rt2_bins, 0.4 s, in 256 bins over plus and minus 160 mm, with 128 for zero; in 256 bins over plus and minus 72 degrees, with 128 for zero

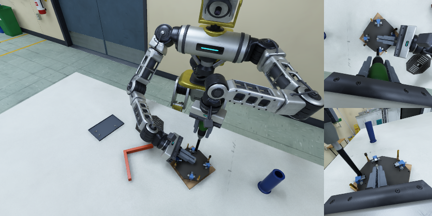R 465 45 36, 5 93 -38, 100 -5 1, 2. L 414 52 161, 1 0 -100, -17 -99 0, 36. Base. Camera 856 24 658, -70 -21 -68, -32 95 4

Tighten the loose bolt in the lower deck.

0 128 128 128 128 128 128 243 128 128 126 128 128 128 194 128 128 128
